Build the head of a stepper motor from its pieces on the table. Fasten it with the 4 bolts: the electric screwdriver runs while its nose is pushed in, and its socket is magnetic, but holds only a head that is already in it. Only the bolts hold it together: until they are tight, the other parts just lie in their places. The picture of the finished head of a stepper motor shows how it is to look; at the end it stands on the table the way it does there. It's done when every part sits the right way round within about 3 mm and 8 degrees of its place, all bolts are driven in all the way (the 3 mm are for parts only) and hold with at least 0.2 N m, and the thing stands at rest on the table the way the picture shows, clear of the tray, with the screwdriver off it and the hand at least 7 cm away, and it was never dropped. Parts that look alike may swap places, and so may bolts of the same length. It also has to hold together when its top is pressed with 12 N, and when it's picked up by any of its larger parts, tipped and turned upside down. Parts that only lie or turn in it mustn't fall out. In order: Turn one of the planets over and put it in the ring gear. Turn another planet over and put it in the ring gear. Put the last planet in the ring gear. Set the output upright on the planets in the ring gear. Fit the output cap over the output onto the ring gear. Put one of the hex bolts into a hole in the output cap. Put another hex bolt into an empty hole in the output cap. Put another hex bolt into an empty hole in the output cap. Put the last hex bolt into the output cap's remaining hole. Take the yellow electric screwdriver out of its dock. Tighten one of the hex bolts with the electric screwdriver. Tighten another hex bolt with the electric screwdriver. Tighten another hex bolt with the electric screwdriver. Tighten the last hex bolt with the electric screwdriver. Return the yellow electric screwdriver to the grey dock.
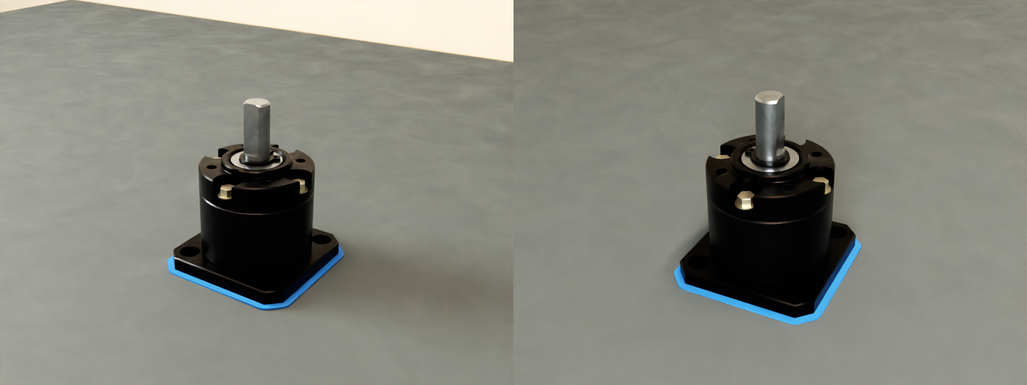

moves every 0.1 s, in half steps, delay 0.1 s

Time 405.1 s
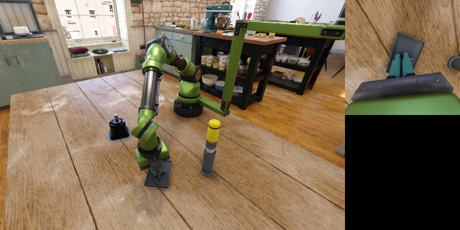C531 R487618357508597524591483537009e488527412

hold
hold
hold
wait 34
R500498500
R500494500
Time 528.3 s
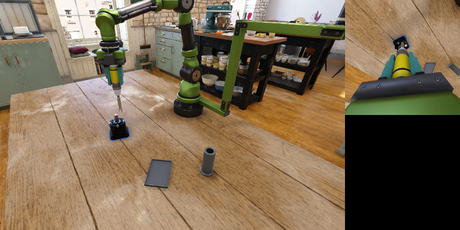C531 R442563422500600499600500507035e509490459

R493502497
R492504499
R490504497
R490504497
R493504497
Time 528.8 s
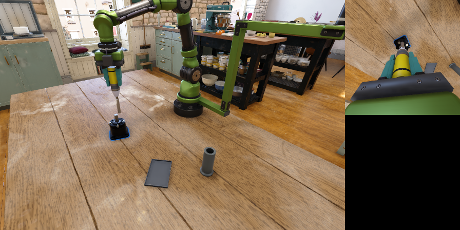C531 R441564421500600499600500507035e507491458

R493506497
R493506497
R493504497
R492504499
R492506499
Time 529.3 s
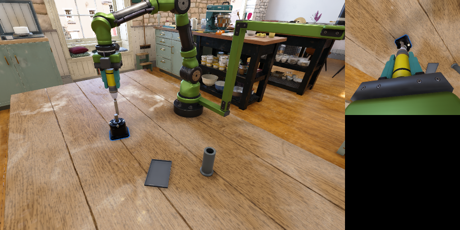C531 R439566420500600499600500507035e505492457

R494508499
R497508500
R497508500
R496508498499500498500
R497508500
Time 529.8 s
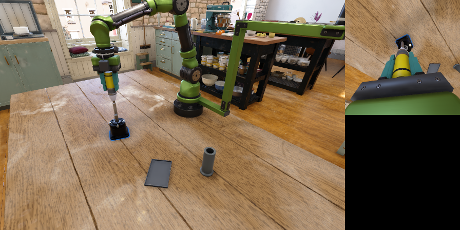C531 R437569420500600499600500507035e503492456

R497508500
R500506500
R500504500
hold
R500500500
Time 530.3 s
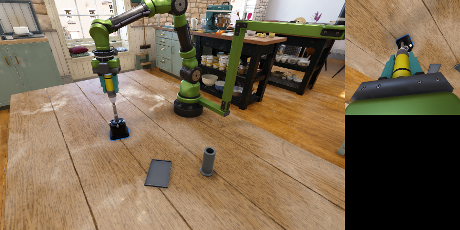C531 R436571420500600499600500507035e502493455

hold
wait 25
R498500501
R498504501
R500510503
R500512503
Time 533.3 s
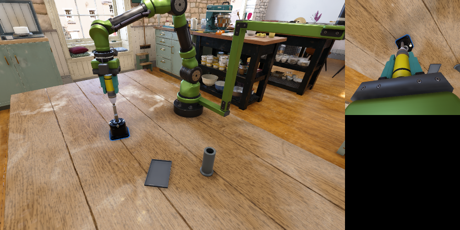C531 R436572420501600499600499507035e502493455

R498512501
R497510500502500503500
hold
R499508498
R499510498
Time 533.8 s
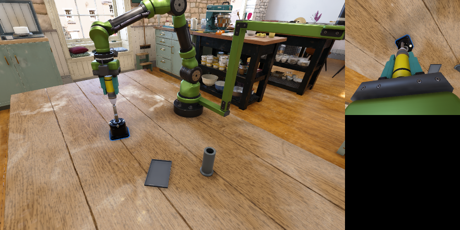C531 R436573420501600499600499506035e502493455

R498510497
R500510497
hold
R502510496
R503510498
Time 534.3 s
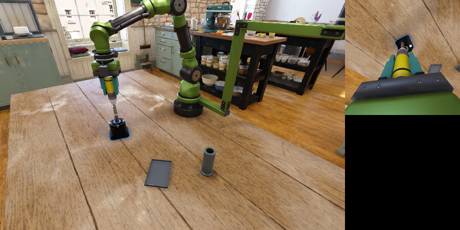C531 R436573419501600500600499506035e502493454

hold
R504510499
R504510499
R503510500
R504510502
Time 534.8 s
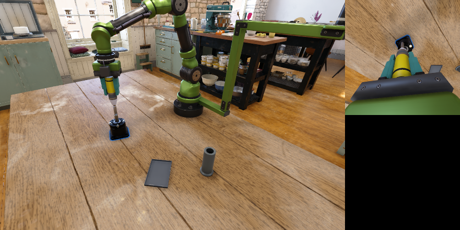C531 R437573419499600500600501506035e502493455

R502510503
R502510503
R501512504
R501512504
R501512504
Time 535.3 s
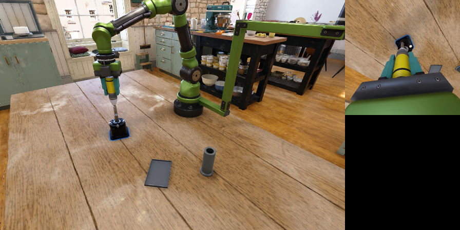C531 R437574420499600498600501507035e503493455

R498512504
R498512504
R497512502
R497512502
R497512502
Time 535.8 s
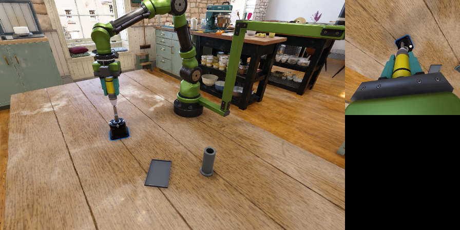C531 R437574420500600498600500507035e502493455

R498512501
hold
hold
R500510500
hold
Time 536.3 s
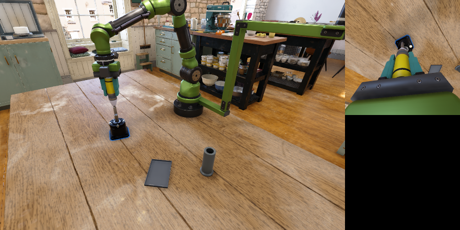C531 R436574420501600499600499507035e501493455

R500510500
R502512499
hold
R500510500
hold
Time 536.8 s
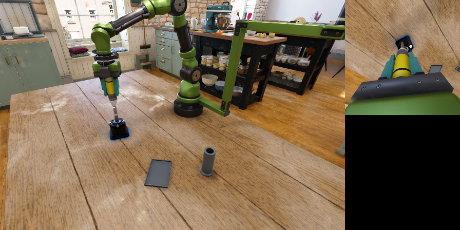C531 R437574420500600499600500506035e502493455

hold
hold
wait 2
Re494500509
hold
hold
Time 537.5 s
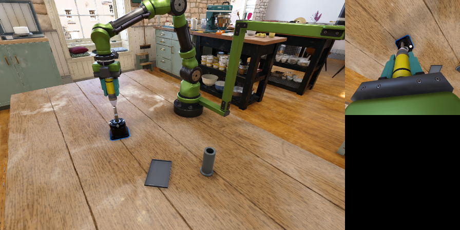C531 R437574420500600499600500507035e501493456

hold
hold
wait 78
R501504502
R501498502
R501490502
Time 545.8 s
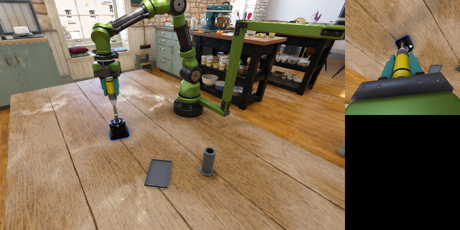C531 R437574420500600499600500506035e501493456

R500482500
R506474498
R516472498
R524480492
R532490487
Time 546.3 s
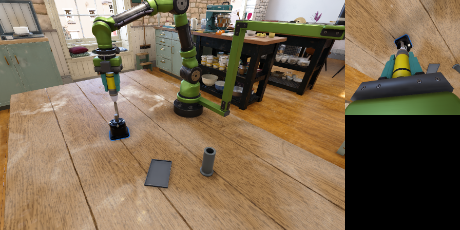C531 R439569419499600499600501507035e504492457

R531496478
R523496466
R511498460
R496498461
R485502466
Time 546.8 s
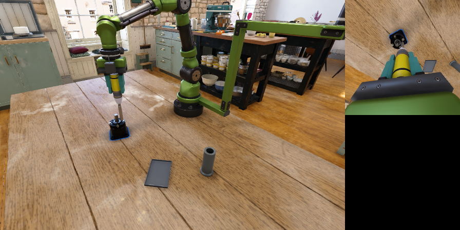C531 R445568411500600499600500507035e506491457

R481506474
R485510483
R493510493
R498508497
R498506501
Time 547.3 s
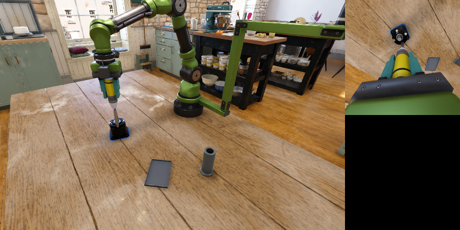C531 R441571406500600499600500507035e501494453

hold
R498500501
hold
hold
hold
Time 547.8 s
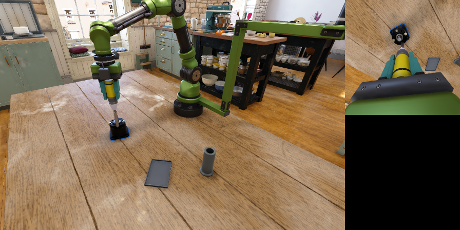C531 R441572406500600499600500507035e501494452

hold
hold
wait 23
R500500500
R500504500
R500510500
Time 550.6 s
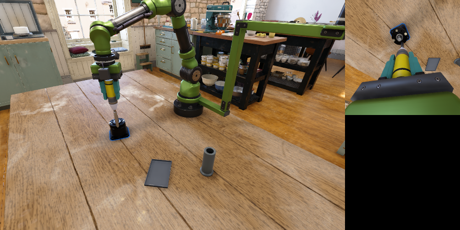C531 R441572406500600499600500507035e501494452

R500512500
hold
R498508501
R498510501
hold
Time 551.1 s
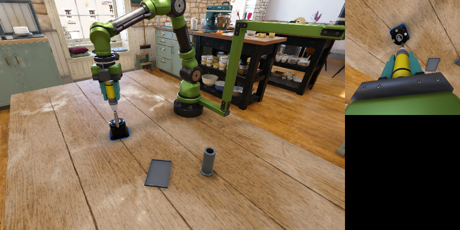C531 R441573406501600499600500507035e500494452

hold
R500510500
hold
R498510501
R498510501
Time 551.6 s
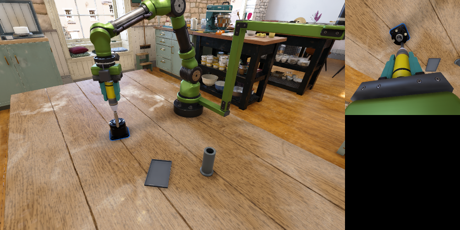C531 R441573406500600499600500507035e500494452

hold
R500510500
R500512500
hold
hold
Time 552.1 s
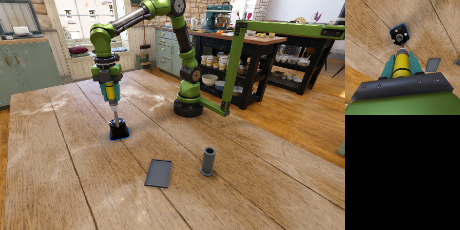C531 R441574406500600499600500507035e500494452

hold
hold
hold
hold
hold
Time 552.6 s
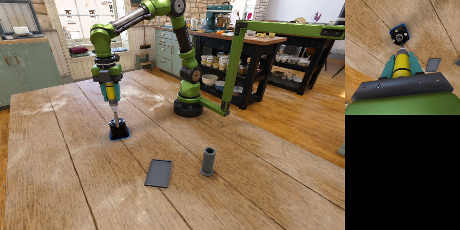C531 R441574406500600499600500507035e500494452

R498508501
hold
R498510501
hold
R498510501
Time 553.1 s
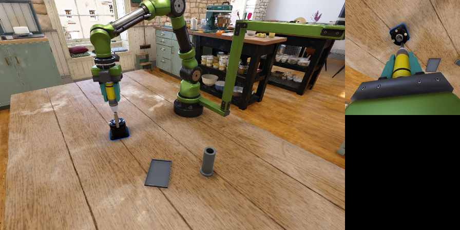C531 R441574406501600499600499507035e500494452

R500510500
R500512500
hold
hold
hold
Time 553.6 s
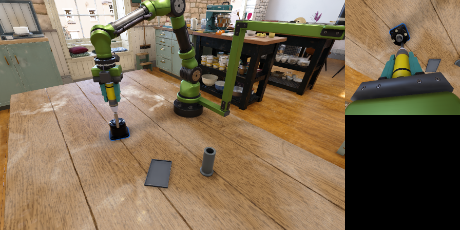C531 R441574406500600499600500507035e500494452

R498512501
hold
hold
hold
R498510501
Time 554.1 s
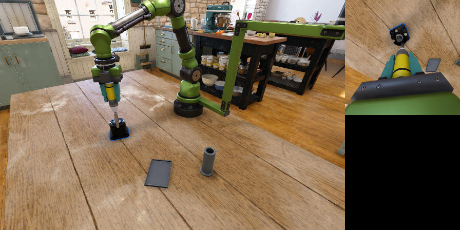C531 R441574406501600499600500507035e500494452

hold
hold
hold
hold
hold
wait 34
